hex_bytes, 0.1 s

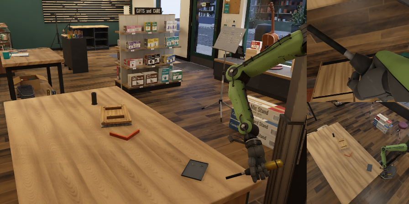R 401 598 830, -20 1 -98, 40 92 -7, 0, tips 35 65 102, 20 39 66, 6 38 66, -10 36 60. Base. Camera 750, 0 34 94, 100 -1 0

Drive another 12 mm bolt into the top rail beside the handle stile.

800800800800800800FFF80080080080080080080080080080080080080080073D
